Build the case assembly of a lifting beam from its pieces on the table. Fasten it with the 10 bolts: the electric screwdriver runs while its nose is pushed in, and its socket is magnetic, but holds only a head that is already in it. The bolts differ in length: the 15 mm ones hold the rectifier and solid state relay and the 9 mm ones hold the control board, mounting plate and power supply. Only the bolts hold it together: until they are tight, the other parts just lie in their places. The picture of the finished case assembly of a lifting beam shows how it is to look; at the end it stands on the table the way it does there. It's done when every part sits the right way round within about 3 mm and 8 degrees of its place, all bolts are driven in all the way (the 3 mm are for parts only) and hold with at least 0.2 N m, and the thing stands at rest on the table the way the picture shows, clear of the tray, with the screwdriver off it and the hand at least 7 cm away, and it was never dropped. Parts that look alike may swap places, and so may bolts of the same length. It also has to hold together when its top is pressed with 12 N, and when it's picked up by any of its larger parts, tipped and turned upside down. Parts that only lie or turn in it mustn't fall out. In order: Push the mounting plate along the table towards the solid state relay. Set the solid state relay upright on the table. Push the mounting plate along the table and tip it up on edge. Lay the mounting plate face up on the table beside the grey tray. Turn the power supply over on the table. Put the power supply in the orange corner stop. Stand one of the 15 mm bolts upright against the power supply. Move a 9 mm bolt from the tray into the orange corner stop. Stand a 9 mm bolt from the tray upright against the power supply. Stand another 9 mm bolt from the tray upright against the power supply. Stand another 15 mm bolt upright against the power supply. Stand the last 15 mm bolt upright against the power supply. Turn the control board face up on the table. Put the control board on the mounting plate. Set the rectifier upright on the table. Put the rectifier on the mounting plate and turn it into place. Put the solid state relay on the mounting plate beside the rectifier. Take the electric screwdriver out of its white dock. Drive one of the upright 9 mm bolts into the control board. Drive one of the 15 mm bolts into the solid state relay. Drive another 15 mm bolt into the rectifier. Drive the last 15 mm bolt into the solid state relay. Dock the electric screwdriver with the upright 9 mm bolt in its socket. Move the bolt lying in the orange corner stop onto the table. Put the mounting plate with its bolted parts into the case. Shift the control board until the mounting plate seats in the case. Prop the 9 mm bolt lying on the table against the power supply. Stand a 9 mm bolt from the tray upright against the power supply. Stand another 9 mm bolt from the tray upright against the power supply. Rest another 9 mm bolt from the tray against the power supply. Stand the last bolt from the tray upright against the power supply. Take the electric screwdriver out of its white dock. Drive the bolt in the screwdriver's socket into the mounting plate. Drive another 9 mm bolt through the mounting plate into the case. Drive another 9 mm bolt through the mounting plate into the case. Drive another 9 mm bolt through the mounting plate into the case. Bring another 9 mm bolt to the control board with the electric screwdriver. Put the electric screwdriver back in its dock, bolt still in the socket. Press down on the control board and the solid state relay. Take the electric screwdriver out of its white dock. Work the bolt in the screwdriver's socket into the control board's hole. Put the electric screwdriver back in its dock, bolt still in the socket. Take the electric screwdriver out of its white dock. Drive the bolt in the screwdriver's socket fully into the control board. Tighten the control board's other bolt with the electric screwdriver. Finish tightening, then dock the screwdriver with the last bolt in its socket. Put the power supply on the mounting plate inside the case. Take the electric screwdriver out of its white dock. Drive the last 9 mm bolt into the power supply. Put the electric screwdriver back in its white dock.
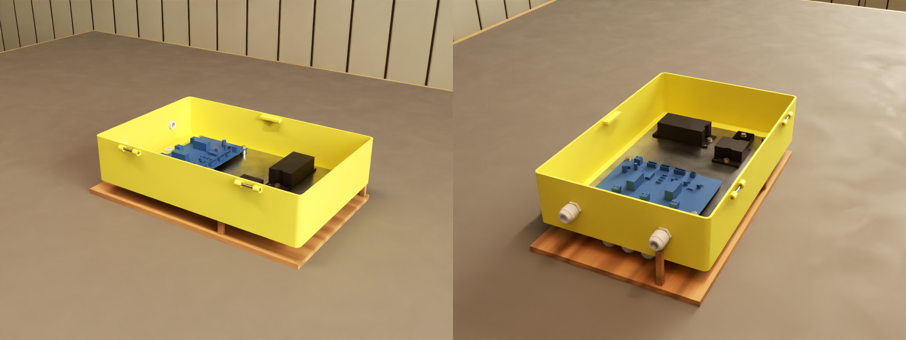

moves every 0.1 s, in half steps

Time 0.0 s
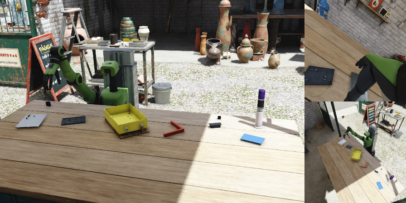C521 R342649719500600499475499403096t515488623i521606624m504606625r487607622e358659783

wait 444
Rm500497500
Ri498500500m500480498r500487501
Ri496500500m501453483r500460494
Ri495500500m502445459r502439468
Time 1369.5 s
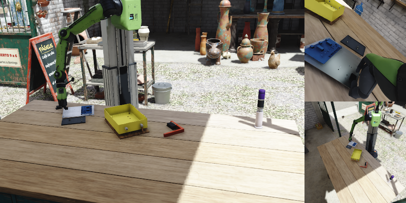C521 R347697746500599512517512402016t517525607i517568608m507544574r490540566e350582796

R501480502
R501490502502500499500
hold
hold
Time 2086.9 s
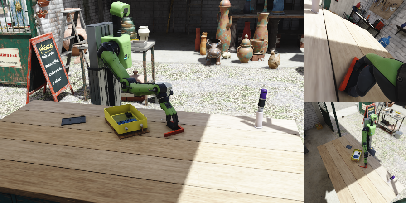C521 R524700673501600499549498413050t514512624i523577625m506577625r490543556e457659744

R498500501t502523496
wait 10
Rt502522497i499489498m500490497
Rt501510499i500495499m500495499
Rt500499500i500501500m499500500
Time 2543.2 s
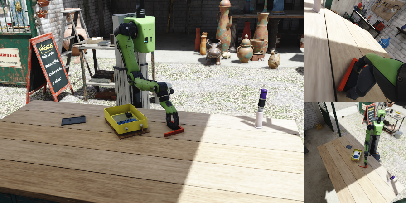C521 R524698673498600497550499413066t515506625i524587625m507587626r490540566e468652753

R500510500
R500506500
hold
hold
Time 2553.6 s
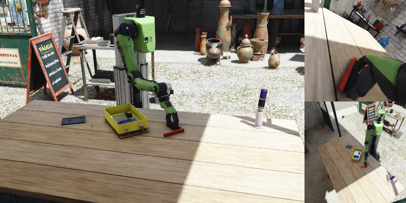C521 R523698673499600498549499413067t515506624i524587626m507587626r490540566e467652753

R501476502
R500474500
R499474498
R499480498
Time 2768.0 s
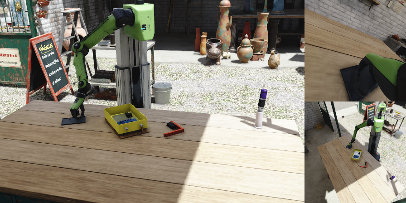C521 R379702704512599488443497418000t518541605i519554607m506545565r490542558e375605783

Ri500499500
hold
Ri500498500
Ri500498499
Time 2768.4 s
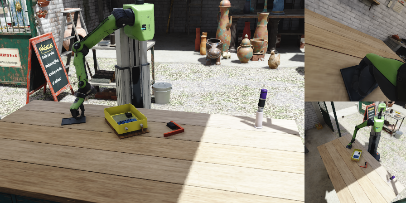C521 R379702704512599488443497418000t518541606i519554607m506545566r490542558e375605783

hold
Rt500503498
hold
hold
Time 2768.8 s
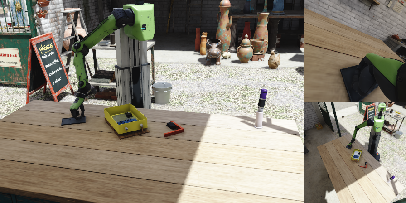C521 R379702704512599488443497418000t518541605i519554607m506545566r490542558e375605783

hold
R500492500501500502500
R500482500
R498466496498502501500
R497456495498504501500
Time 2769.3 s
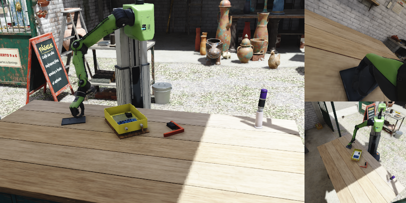C521 R379700704511599488443496418000t518541605i519554607m506545566r490542558e373602782

R498442481495510504500
R496434469492518506500
R496434460487524510500
R495442456485528511500
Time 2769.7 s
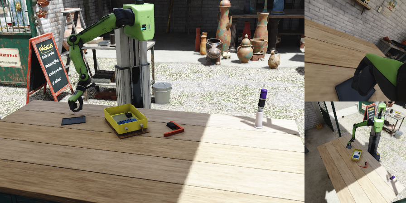C521 R378686698505598481434489426000t518541605i519554607m506545566r490542558e369591775

R497450455486532513500
R498460459489534514500
R503468463493534512500
R503470465496536511500
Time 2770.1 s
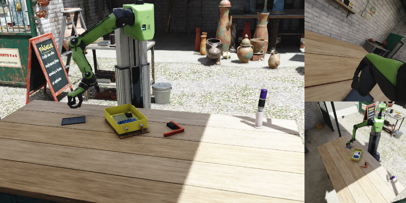C521 R377678689490596473420477444000t518541605i519554607m506545566r490542558e373598772

R507472468500536509500
R509474472503538505500
R513476476504538503500
R517476479506536499500
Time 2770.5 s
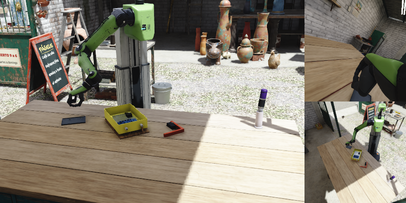C521 R379673683480596479409473467000t518541605i519554607m506545566r490542558e383609767

R522478481507536497500
R527482483506536493500
R531484485506536490500
R534484488506536490500
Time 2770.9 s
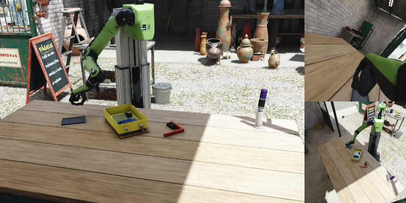C521 R384669680480597489403479491000t518541605i519554607m506545566r490542558e395615758

R539484493508534489500
R542486496507532488500
R543488497508530489500
R541490498506526490500
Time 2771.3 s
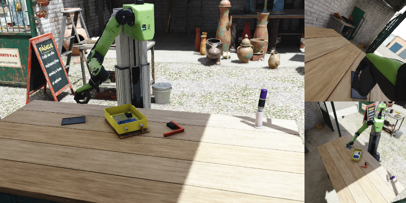C521 R393666679486599498402487513000t518541605i519554607m506545566r490542558e406616749

R535494499506520493500
R527496501506516493500i500498500
R516498501
R507498501502504499500
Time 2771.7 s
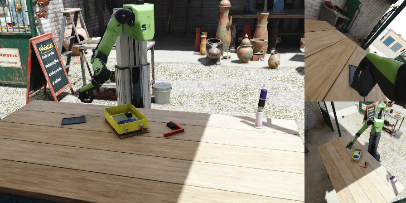C521 R399665679491600503403491524000t518541605i519554607m506545566r490542558e412616744

hold
hold
hold
hold
R504500498 B500500505
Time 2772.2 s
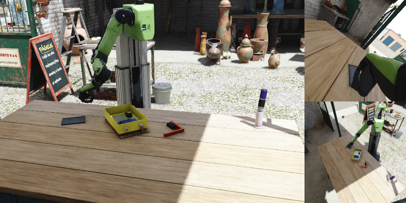C521 R399665679491600504403491524000t518541606i519553607m506545566r490542558e412616744

R514498496499496498500 B500500515
R529496491497494495500 B500500528
R543496488497490493500 B500500540
R549496490498490492500 B500500551
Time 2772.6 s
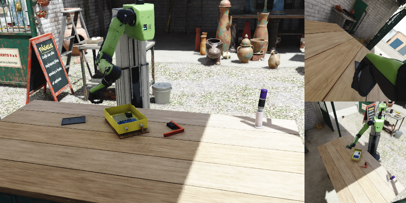C521 R419665672495600501401495511000t518541606i519553607m506545566r490542558e420617740

R549496492498490492500 B500500560
R546496494500490491500 B500500568
R541496498500490491500 B500500574
R535496499499492494500 B500500579
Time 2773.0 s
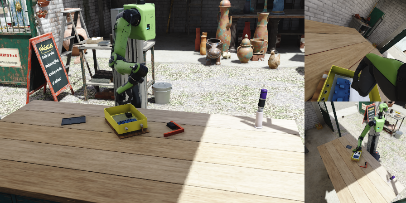C521 R461664666501600501401501484000t518541606i519553607m506545566r490542558e442618733

R527498501500494496500 B500500581
R519500502500496496500 B500500582
R510500502 B500500580
B500500578
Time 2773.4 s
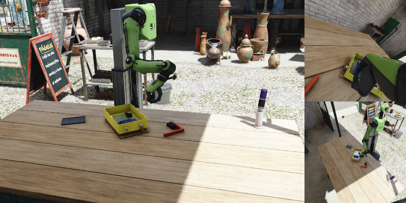C521 R504664669503600502409503460000t518541606i519553607m506545566r490542558e468619729

R495500498500502500500 B500500573
R485500496499504503500 B500500566
R479500492497504504500 B500500558
R471502490498506505500 B500500548
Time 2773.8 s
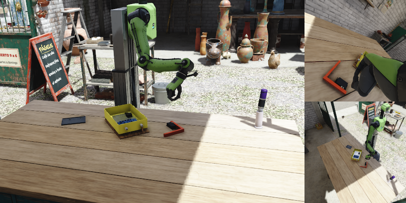C521 R531664676501600501416501445000t518541606i519553607m506545566r490542558e487618730

R466502485496508506500 B500500538
R461502479496510506500 B500500526
R458504476495510509500 B500500514
R455504475495512509500
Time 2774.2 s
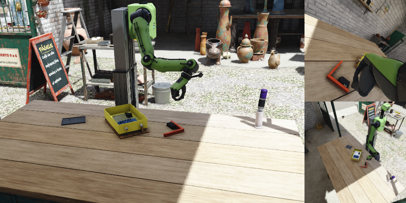C521 R533665676495600498416495446000t518541606i519553607m506545566r490542558e493617730

R458504478494510507500
R471502485496508506500
R483502492
hold
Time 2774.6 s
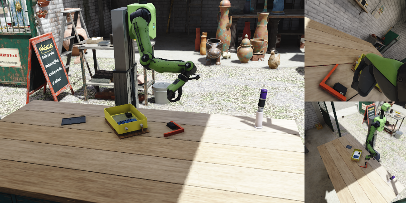C521 R527665673491600496414491450000t518541606i519553607m506545566r490542558e491616728

hold
hold
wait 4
R500504500
R500518500e500518500
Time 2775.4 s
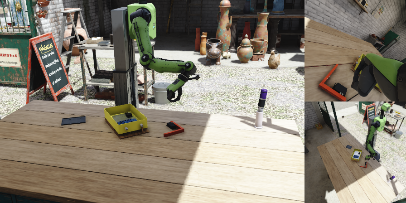C521 R527666673492600496414491450000t518541606i519553607m506545566r490542558e491616728

R501534502e500536500
R501546502e500550500
R502546499e500548500
R500540500e500542500
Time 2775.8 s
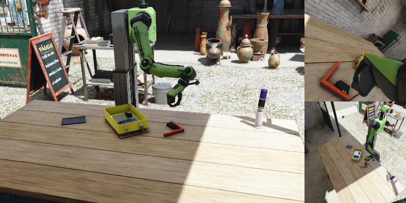C521 R527674673491600496414491450000t518541606i519553607m506545566r490542558e491625728

R500524500
hold
hold
hold
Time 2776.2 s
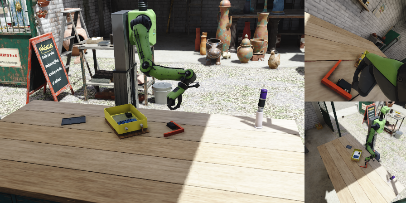C521 R527677673492600496414491450000t518541606i519553607m506545566r490542558e491627728

hold
hold
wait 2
R500508500
R500526500501500497500
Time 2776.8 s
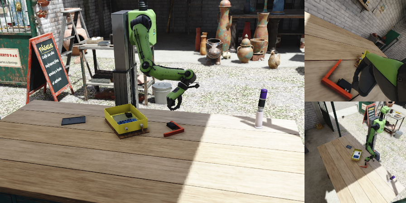C521 R527678673492600496414491450000t518541606i519553607m506545566r490542558e491627729

R500546500
R500560500502500495500
R501562502502500495500
R501554502502500495500
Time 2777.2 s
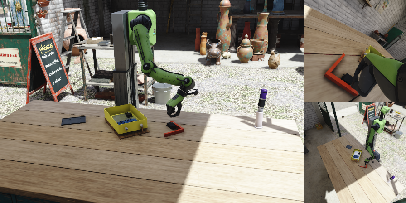C521 R527690673495600498413495450000t518541606i519553607m506545566r490542558e493629731

R501544502
R500534500501500497500
R500526500501500497500
R502520499
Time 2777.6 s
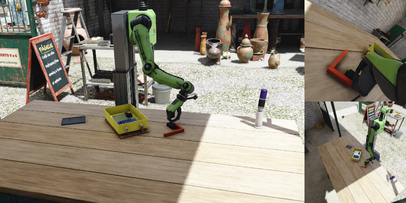C521 R527697673498600500413498450000t518541606i519553607m506545566r490542558e495630732

R500514500499500498500
hold
hold
hold
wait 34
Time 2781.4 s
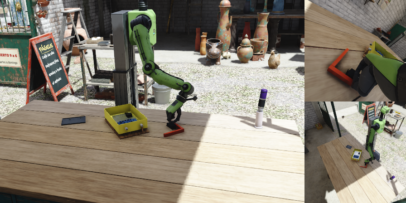C521 R527698673498600499413498450000t518541606i519553607m506545566r490542558e495631733

R503504501
R504508500502500499500
R504510500
R502508499
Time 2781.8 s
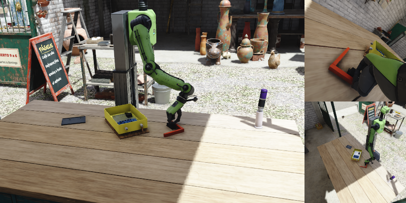C521 R528700673499600500413499450000t518541606i519553607m506545566r490542558e496630733

R500506500
R500506500
R500504500500500500500
hold
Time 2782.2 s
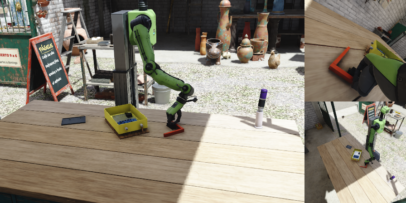C521 R528701673500600500413500450000t518541606i519553607m506545566r490542558e496630733

hold
hold
hold
hold
hold
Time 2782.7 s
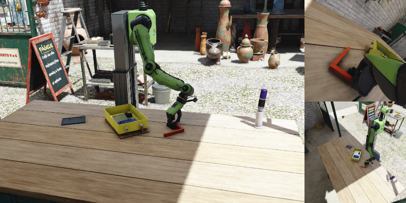C521 R528701673500600500413500450000t518541606i519553607m506545566r490542558e496630733

hold
hold
Ri500499500
hold
